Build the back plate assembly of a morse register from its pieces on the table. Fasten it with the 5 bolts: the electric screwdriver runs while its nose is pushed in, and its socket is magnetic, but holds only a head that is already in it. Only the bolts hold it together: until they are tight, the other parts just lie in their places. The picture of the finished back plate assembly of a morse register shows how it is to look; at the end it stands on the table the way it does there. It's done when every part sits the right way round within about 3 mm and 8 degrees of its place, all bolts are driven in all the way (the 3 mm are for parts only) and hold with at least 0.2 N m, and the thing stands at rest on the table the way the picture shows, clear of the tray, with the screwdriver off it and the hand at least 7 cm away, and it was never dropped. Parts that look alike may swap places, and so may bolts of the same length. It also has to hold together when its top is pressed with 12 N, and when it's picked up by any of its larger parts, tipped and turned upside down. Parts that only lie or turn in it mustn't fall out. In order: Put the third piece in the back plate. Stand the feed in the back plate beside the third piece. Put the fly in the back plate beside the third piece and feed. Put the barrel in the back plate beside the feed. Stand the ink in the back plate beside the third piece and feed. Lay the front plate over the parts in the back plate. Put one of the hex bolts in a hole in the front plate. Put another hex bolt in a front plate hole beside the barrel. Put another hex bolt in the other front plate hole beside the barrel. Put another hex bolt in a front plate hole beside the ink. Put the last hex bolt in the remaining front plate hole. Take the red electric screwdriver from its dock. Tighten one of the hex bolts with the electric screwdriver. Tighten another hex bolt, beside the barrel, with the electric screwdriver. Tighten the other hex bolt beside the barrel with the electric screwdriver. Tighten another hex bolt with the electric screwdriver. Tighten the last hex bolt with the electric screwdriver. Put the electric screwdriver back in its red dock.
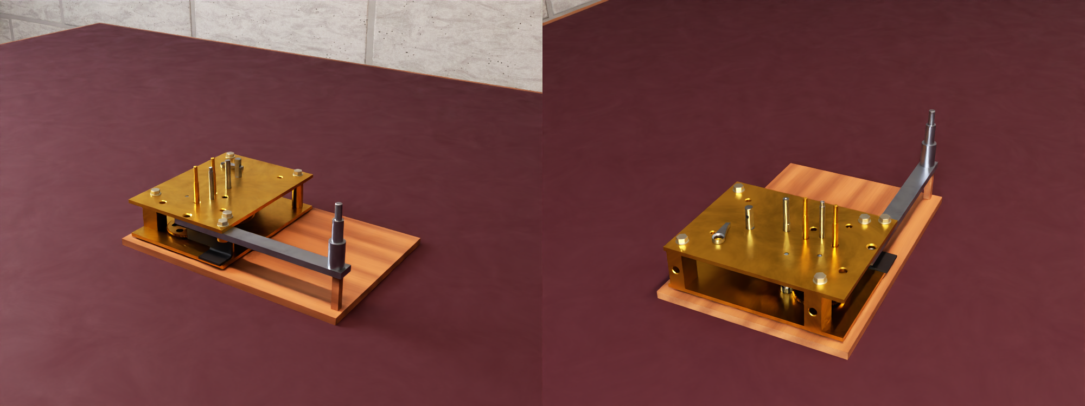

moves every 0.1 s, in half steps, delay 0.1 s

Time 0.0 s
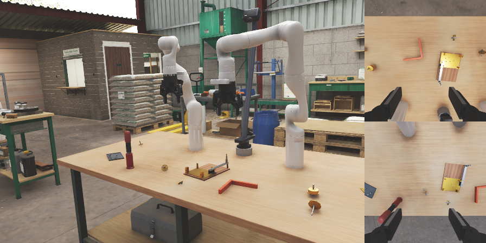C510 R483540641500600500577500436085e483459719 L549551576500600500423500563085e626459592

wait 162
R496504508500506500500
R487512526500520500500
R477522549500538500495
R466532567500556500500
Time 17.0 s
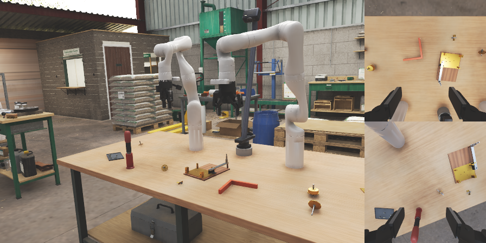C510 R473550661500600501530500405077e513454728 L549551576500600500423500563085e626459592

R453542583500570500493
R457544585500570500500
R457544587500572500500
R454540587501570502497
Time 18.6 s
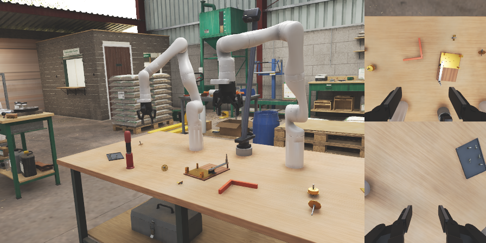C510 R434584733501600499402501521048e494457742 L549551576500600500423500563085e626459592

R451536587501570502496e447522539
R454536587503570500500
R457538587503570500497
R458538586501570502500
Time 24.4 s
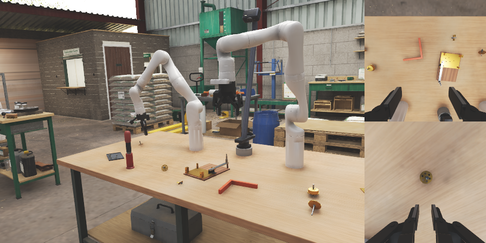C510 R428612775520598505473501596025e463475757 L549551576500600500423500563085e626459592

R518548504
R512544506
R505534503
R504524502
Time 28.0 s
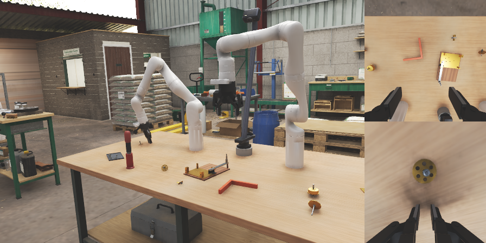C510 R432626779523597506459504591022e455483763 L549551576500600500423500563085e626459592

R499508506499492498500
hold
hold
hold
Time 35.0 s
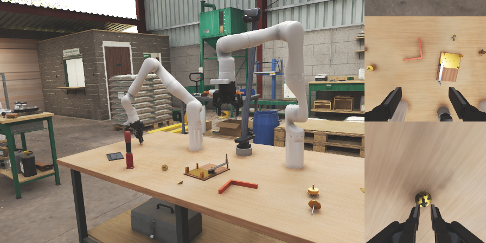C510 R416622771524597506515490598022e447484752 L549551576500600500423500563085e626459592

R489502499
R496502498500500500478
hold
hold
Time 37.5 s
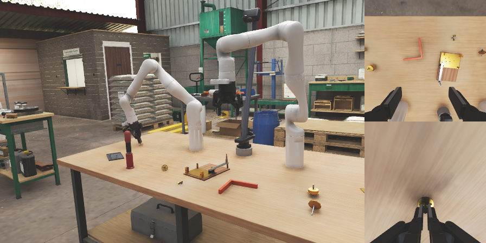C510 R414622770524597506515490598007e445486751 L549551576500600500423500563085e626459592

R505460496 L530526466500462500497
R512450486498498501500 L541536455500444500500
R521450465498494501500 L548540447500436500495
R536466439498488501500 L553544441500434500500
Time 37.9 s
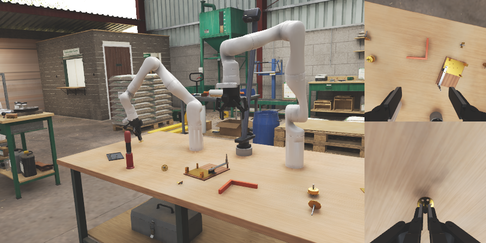C510 R416614768523597506514491599007e452479749 L556557568500600500407500536080e628458593

R548484416496484501500 L553546441500434500500
R554492410496484501500 L551546442498432501500
R554490407497484502500 L549546443498432501497
R557492404495484504500 L548544444498434501500
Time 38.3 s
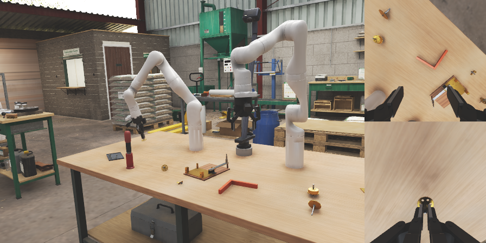C510 R424611754521598506505493600007e458473742 L566565557500600500400500494080e630458593

R558492406494484502500 L548544447500434500500
R553494410494484502500 L549544449500434500500
R551496409496484501500 L550546448500432500496
R553498410496484501500 L548546444498434501500
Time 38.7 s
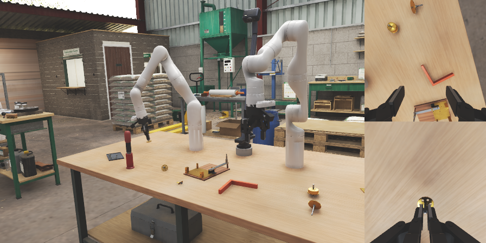C510 R437609732518598505492496600007e468466731 L577576545500600501418500442074e630459588

R557498407494484502500 L544546440498434501500
R557496407495484504500 L546544439498434501500
R555496408495484504500e528486471 L550542438500432500497
R554496407496484501500 L550542438500434500500
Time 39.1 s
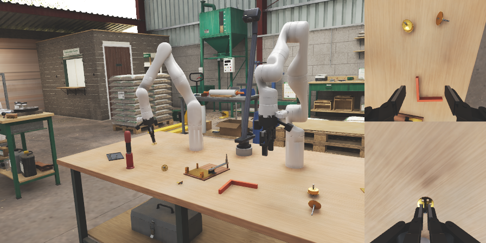C510 R449609712516599505480498598007e475462724 L587586532500600500456500410070e628462581

R557498407496484501500 L545542441500434500500
R558498406494484502500 L547544443497434500500
R560498405494484502500 L549544446497434500496
R556498403494484502500 L552546449499434498500
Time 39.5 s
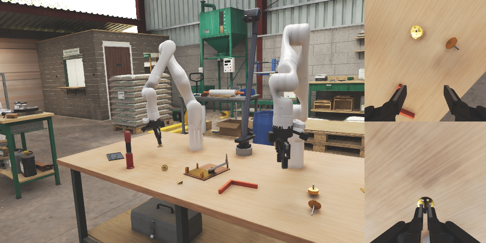C510 R461608693514599504469501595007e479461716 L597595520500600500504500400067e626466573

R557498404497482502500 L553544448500432500500
R563498405497482502500 L549544446498434501500
R564494404497482502500 L548544444497434500496
R561492403495484504500 L543544448500434500500
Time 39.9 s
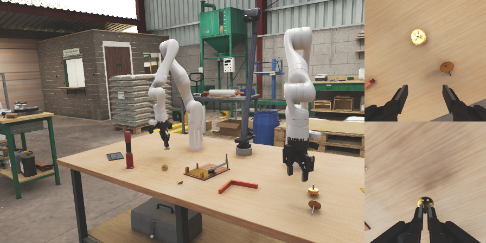C510 R474608672511599503457502590007e483461705 L608604509500600500551500414063e624472563

R557490404495484504500 L540538451500438500500
R555490408496484501500e508508455 L535532457499450498500
R556490410497484502500 L522522470499468498500
R558492411497484502500 L510510484498486501500
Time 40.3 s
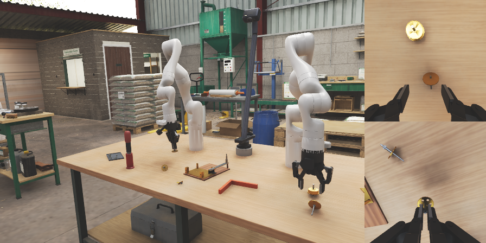C510 R485606653509600502447503585007e486462695 L616612499500600500581500441062e622478555

R560494412497482502500 L503502498498496501500
R558496411497484502500 L498500501
R558498409497484502500
R555500405497484502500e514526433
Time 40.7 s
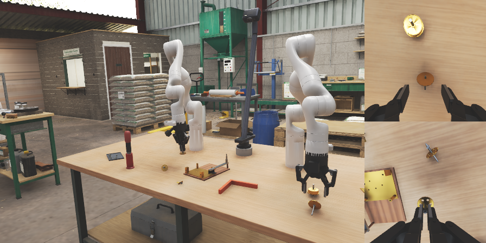C510 R496605636507600501438503578007e489465686 L616613498500600500583500444062e623479555

R557500404497484502500 L500500500
R559498407497484502500
R559496410497484505500
R559496410497484505500
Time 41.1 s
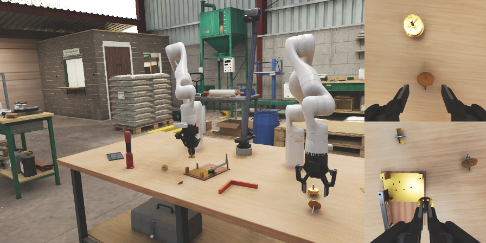C510 R510604614505600500428503569007e495472669 L616613498500600500583500444062e623478555

R556496415497484502500
R544500430497488502500e517532451
R527502451498492501500
R514500476
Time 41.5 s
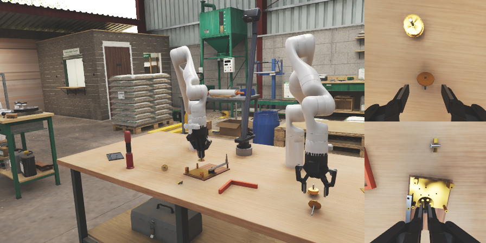C510 R520604598502600499422502562007e499478659 L616613498500600500583500444062e623478555

hold
hold
hold
hold
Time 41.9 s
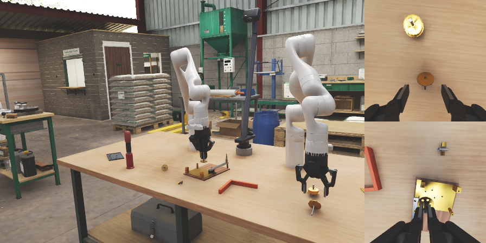C510 R521604596502600499421502561007e499479658 L617613498500600500583500444062e623478555

hold
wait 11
R500508500
R498522501
R498540501
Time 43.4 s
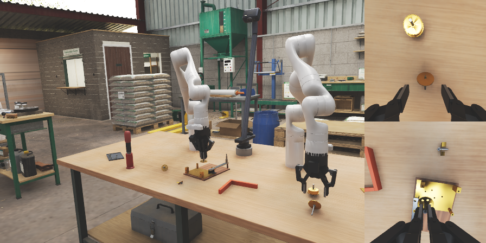C510 R521605596502600499421502561007e499479657 L616613498500600500583500444062e623478555

R499552498
R502554496500498500500
R502548496
R501532492
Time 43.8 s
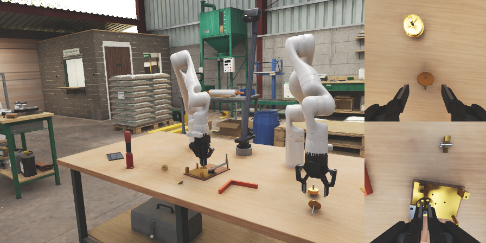C510 R521614596502600500421502561007e499483653 L616613498500600500583500444062e623478555

R499520496
R500510497
R500504500
hold
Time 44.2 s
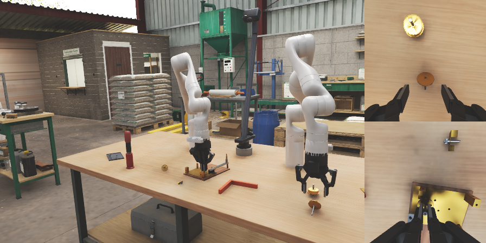C510 R521619595502600499420502561007e499486650 L616613498500600500583500444062e623478555

hold
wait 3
R500494500
R500486500
R502474499
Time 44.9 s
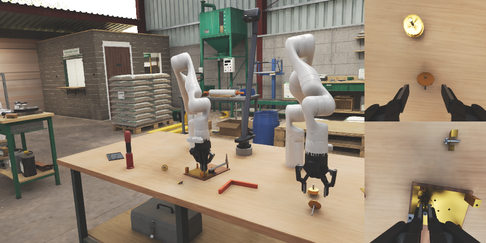C510 R521618595502600499420502561007e499485651 L616613498500600500583500444062e623479555

R502468499
R502462499
R500460503
R498460501
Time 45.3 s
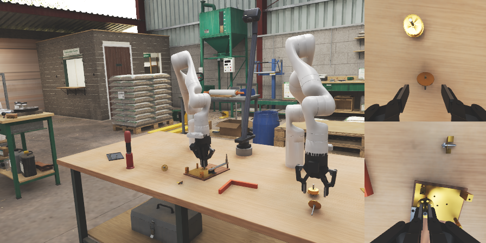C510 R521613595502600499420502560007e499483653 L616613498500600500583500444062e623479555

R498464501
R500468497
R500476500
R500484500
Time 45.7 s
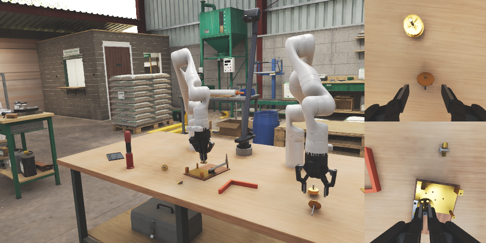C510 R521604595502600499421502561007e500479658 L616613498500600500583500444062e623479555

hold
hold
hold
hold
hold
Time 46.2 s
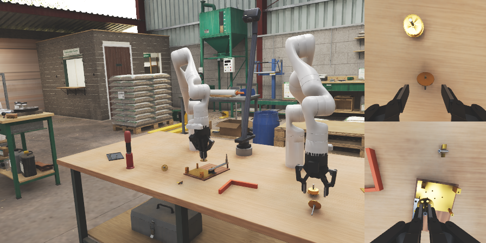C510 R521603595502600499420502561007e500479658 L616613498500600500583500444062e623478555

hold
R498500501
R497500505
R495500509
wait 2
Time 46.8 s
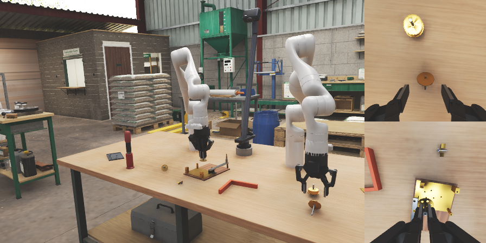C510 R520603597502600499420502561007e499478659 L616613498500600500583500444062e623478555

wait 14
L500498500
L501484502
L500468503500500500503
L492452506501504502503
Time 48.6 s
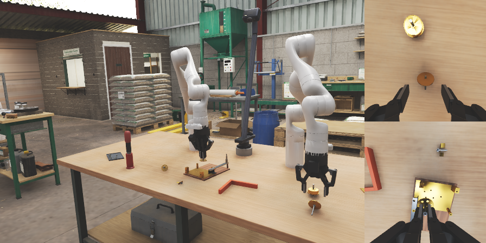C510 R520603597502600499420502561007e499478659 L617611498500600500583500444062e623477557

L481452518507512505491
L457468536513526513500
L436494555518540519495
L422508569521548524500
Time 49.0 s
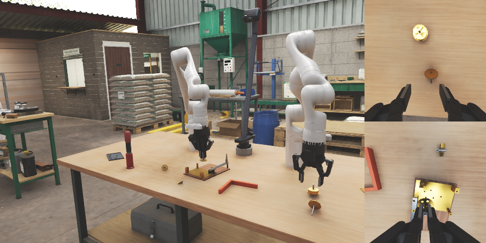C510 R520603597502600499420502561007e499478659 L610603504494600506575509434050e627474559

L420508570521550527495
L423506571521550530500
L423504573521548530494
L426504574518548532500e511524469
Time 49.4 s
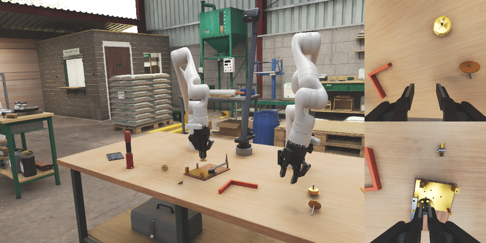C510 R520603597502600499420502561007e499478659 L594604518481595525543530415038e631477554

L424506575517548535495
L425508577517546538500
L422508579517544540494
L424506578513542543500
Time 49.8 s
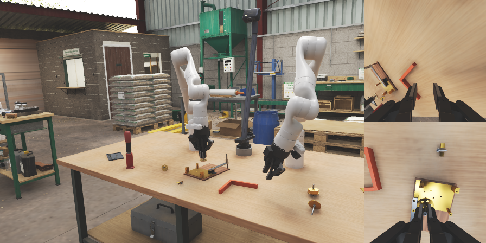C510 R520603597502600499420502561007e499478659 L580605532472587541508545411032e632482549

L424506575512540544495
L422506572512538547500
L420508570510536548494
L421510567508532549500
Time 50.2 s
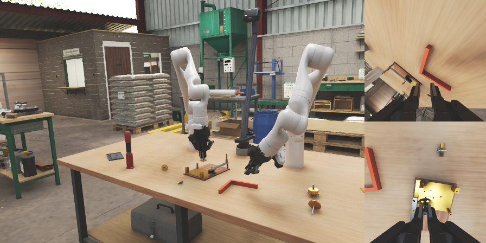C510 R520603597502600499420502561007e499478659 L562606550461570560462547420015e634496536

L422512569507530551495
L425514569506528553500
L424510572505526555500
L426510574505524555500e487604454
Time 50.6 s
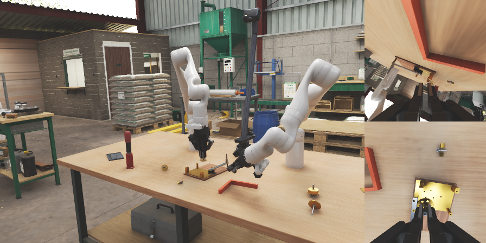C510 R520603597502600499420502561007e499478659 L545608564453550573431530434008e634515524

L429506574504522553492
L441506564505518545500
L458504543503514533500
L477504523502508519500
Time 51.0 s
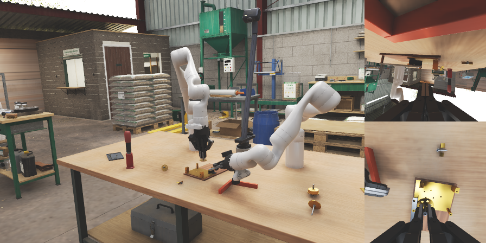C510 R520603597502600499420502561007e499478659 L532610578451531581415505447000e629534518

hold
L500500500
hold
hold
